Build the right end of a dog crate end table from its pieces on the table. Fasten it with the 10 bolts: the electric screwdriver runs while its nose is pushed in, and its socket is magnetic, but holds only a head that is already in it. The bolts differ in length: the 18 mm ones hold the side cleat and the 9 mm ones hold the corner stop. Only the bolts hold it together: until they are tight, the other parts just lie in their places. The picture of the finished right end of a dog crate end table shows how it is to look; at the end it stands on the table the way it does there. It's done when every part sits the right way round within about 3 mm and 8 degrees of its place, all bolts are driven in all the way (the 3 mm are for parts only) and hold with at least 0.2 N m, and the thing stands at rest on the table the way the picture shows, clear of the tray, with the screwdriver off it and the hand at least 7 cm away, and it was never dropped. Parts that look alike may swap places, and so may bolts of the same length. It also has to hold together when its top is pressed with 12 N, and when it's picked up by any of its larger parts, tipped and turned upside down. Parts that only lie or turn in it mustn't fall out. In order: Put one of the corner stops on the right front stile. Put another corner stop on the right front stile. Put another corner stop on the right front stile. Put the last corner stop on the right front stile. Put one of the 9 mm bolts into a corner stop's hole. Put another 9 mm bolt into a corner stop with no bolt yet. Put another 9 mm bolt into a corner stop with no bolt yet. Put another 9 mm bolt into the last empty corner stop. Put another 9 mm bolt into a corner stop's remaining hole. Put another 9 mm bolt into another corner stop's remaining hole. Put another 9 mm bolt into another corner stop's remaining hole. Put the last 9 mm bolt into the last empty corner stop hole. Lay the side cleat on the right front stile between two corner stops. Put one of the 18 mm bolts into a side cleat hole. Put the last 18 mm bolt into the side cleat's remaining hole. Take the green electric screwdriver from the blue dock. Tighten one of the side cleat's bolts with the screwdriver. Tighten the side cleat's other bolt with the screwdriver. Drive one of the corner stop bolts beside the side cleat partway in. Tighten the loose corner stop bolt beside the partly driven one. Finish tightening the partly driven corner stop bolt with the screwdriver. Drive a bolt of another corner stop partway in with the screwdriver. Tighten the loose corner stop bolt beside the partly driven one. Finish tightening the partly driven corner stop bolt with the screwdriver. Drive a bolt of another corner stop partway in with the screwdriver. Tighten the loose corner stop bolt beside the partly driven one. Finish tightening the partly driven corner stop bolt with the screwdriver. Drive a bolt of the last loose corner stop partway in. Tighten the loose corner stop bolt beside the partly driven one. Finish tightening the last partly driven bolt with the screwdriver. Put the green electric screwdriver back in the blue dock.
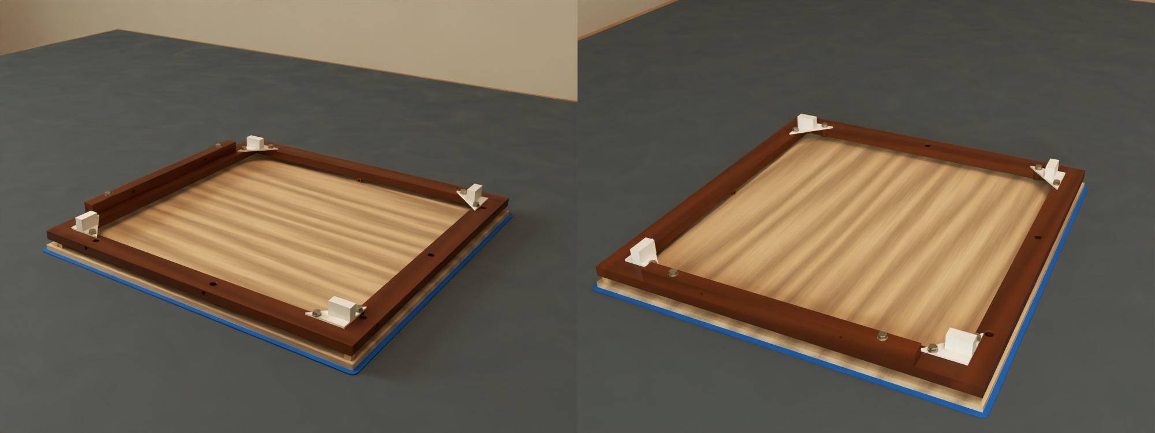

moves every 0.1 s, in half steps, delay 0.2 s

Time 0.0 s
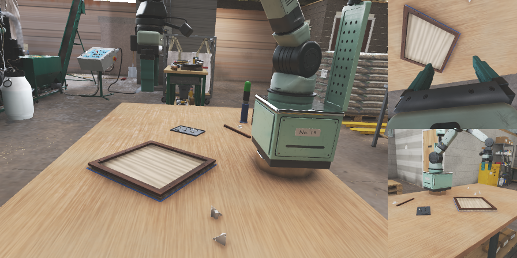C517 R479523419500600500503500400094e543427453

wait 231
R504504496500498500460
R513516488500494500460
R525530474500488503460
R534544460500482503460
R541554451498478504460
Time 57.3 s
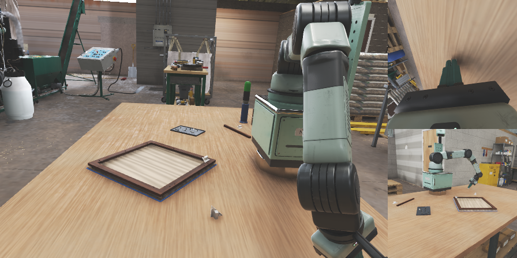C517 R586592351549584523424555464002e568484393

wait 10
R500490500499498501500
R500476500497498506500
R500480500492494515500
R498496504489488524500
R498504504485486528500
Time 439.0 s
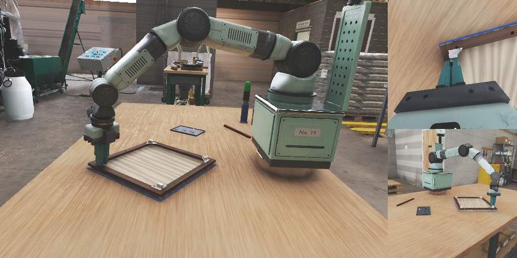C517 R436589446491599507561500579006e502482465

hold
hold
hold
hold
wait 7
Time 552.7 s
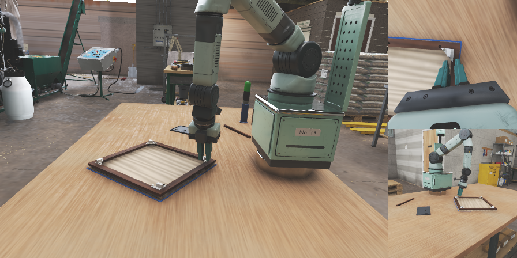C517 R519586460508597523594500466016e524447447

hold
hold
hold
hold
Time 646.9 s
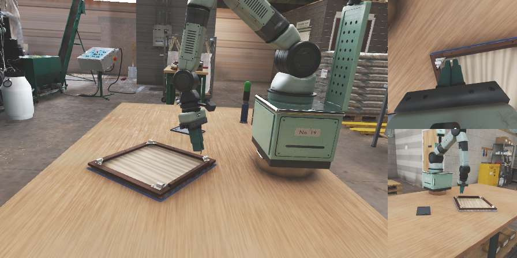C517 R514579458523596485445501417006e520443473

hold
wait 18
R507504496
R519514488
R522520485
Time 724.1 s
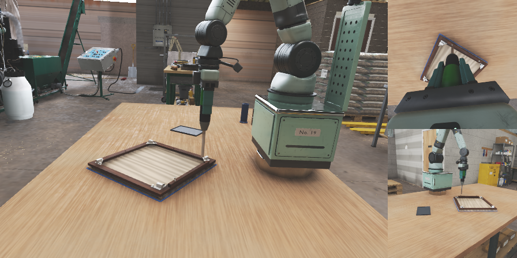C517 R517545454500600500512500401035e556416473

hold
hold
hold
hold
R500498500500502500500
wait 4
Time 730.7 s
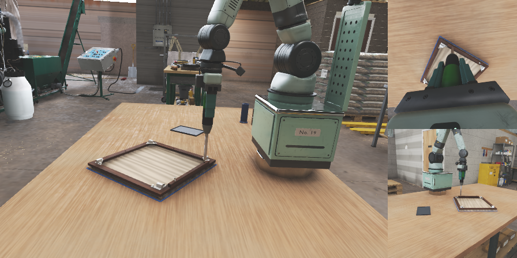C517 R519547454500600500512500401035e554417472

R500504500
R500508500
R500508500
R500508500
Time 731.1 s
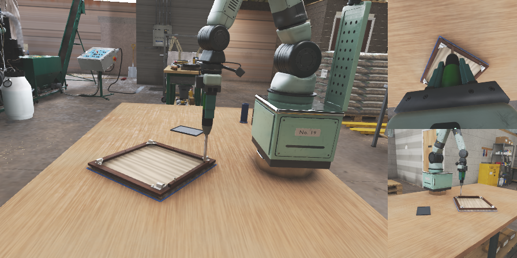C517 R519548454500600500512500401035e554417471

R501508499
hold
hold
hold
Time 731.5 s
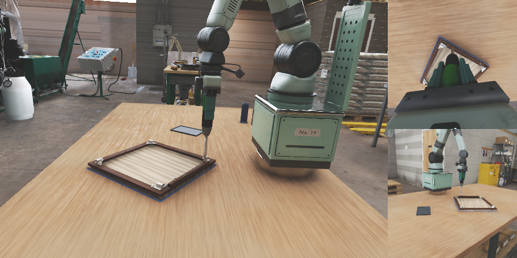C517 R519549454500600501512501401035e553418471

hold
hold
R500506500
hold
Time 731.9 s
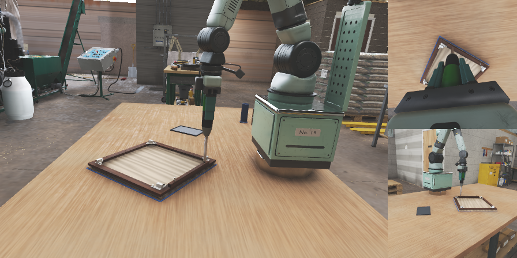C517 R519549454500600501512501401035e553418471

hold
hold
hold
hold
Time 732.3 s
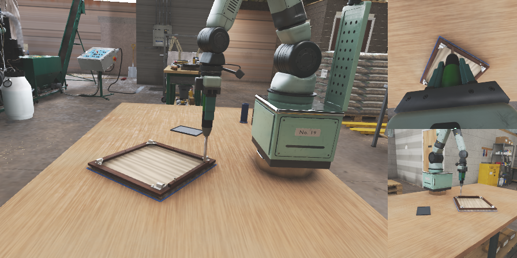C517 R519549454500600501512501401035e552418471

hold
hold
R503506500
hold
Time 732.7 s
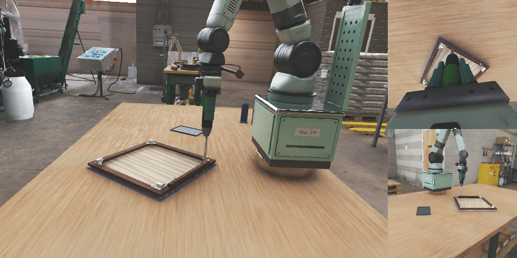C517 R519549454500600501512501401035e552418471

hold
hold
hold
R500506497
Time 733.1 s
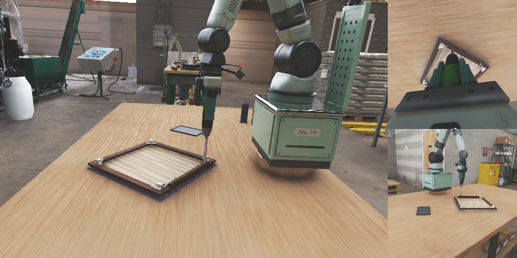C517 R519550455500600500512500401035e552418471

hold
hold
hold
hold
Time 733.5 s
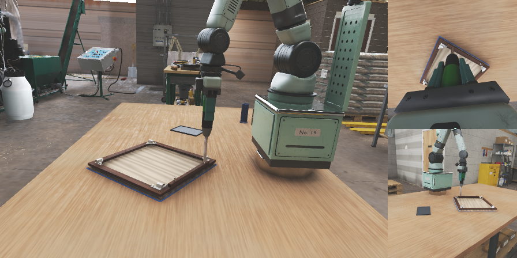C517 R519550454500600501512501401035e552418470

hold
R500506500
hold
hold
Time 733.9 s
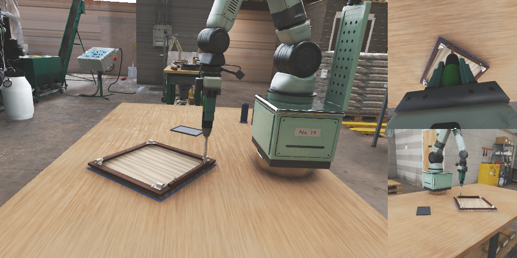C517 R519550454500600501512501401035e552418470

hold
R501506499
hold
hold
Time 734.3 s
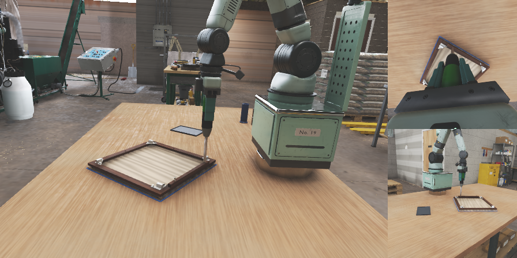C517 R519550454500600501512501401035e552418471

hold
R500506500
hold
hold
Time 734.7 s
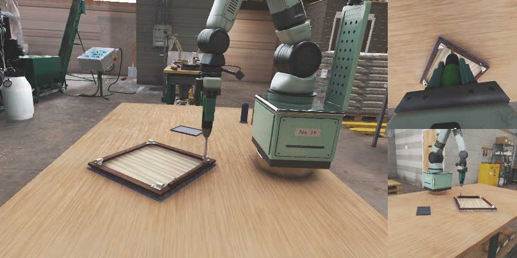C517 R519550454500600501512501401035e552418470

hold
hold
hold
R501506499
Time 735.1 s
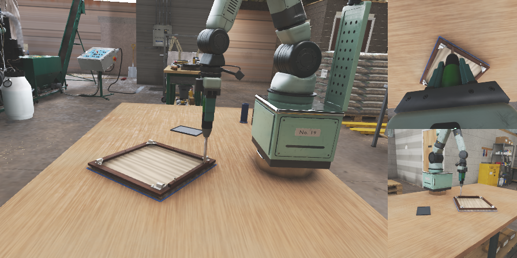C517 R519550455500600501512500401035e551418471

hold
hold
R500506500
hold
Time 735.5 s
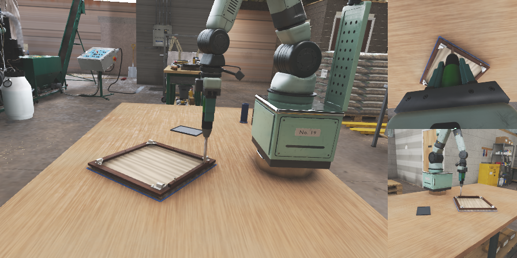C517 R519550454500600501512501401035e551418470

hold
hold
hold
hold
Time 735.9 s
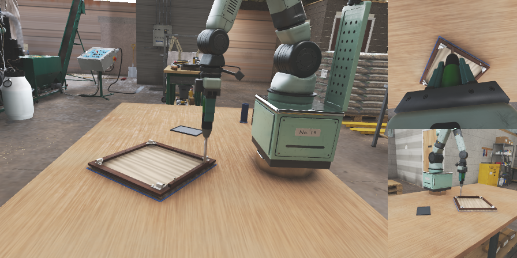C517 R519551455500600500512500401035e551419471

hold
hold
hold
hold
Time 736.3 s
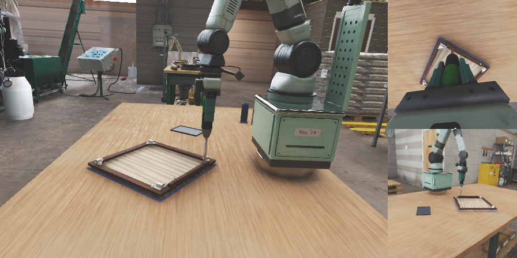C517 R519551455500600500512500401035e551419471

hold
hold
hold
hold
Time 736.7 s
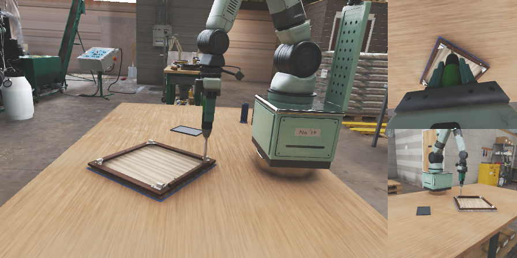C517 R519551455500600500512500401035e551419471

hold
hold
hold
hold
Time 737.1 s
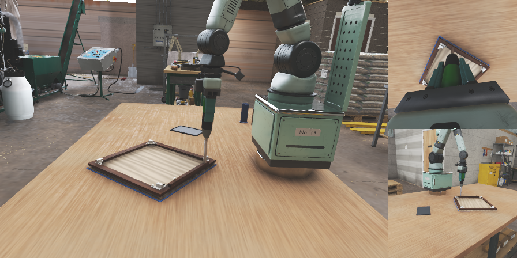C517 R519551455500600500512500401035e551419471

hold
hold
hold
hold
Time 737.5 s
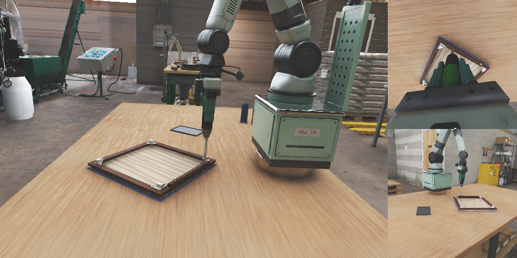C517 R519551455500600500512500401035e551419471

hold
hold
hold
hold
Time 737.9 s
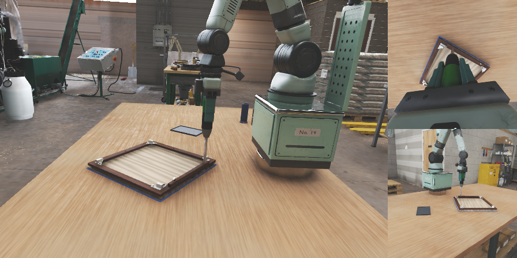C517 R519551455500600500512500401035e551419471

hold
hold
hold
hold
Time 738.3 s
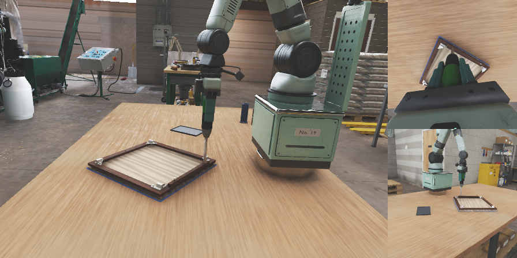C517 R519551455500600500512500401035e551419471

hold
hold
hold
hold
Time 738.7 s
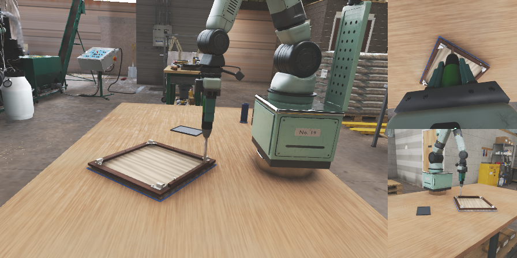C517 R519551455500600500512500401035e551419471

hold
hold
hold
hold
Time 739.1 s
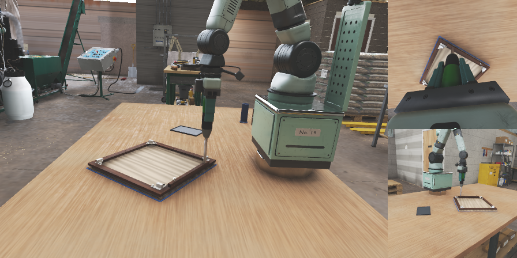C517 R519551455500600500512500401035e551419471

hold
hold
hold
hold
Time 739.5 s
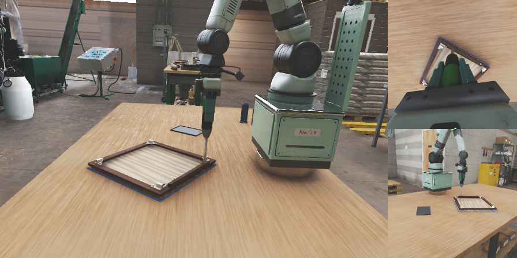C517 R519551455500600500512500401035e551419471

hold
hold
hold
hold
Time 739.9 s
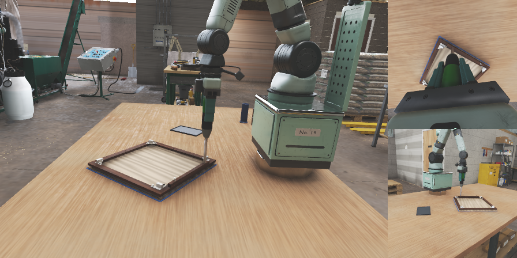C517 R519551455500600500512500401035e551419471

hold
hold
hold
hold
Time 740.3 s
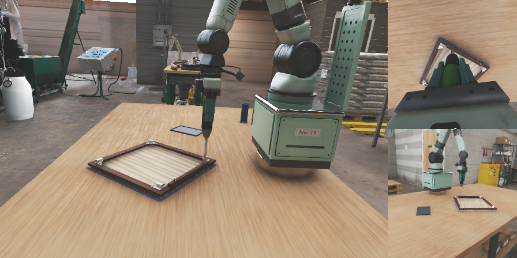C517 R519551455500600500512500401035e551419471

hold
hold
hold
hold
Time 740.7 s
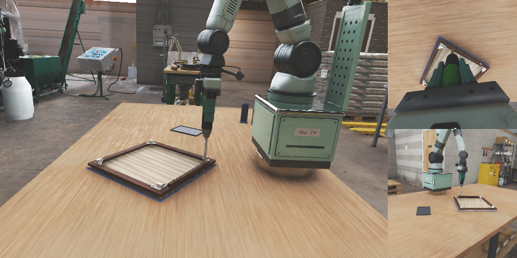C517 R519551455500600500512500401035e551419471

hold
hold
hold
hold
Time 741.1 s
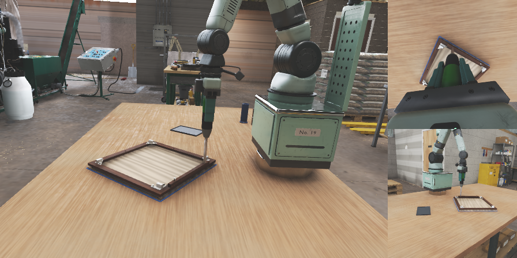C517 R519551455500600500512500401035e551419471

hold
hold
hold
hold
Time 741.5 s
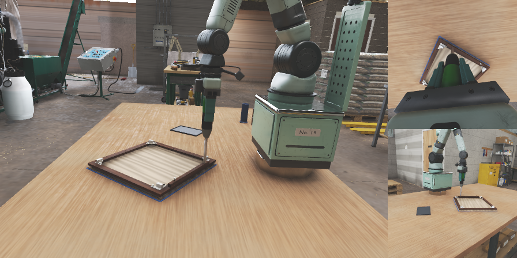C517 R519551455500600500512500401035e551419471

hold
hold
hold
hold
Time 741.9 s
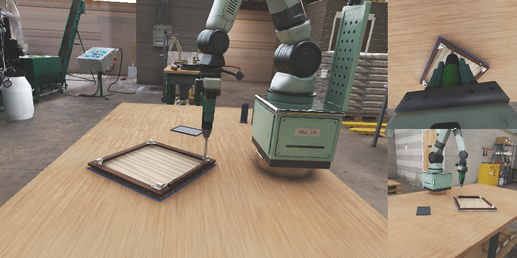C517 R519551455500600500512500401035e551419471

hold
hold
hold
hold
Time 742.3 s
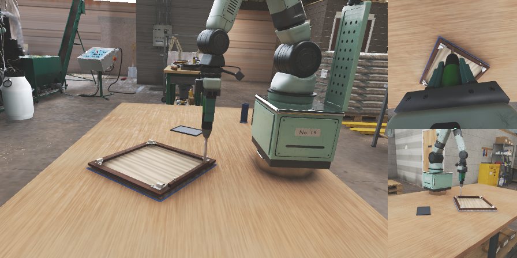C517 R519551455500600500512500401035e551419471

hold
hold
hold
hold
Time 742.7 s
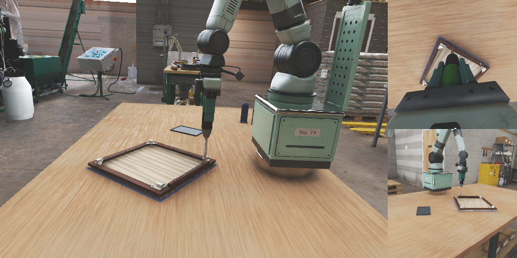C517 R519551455500600500512500401035e551419471

hold
hold
hold
hold
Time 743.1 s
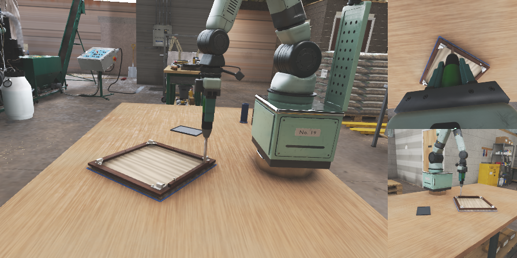C517 R519551455500600500512500401035e551419471

hold
hold
hold
hold
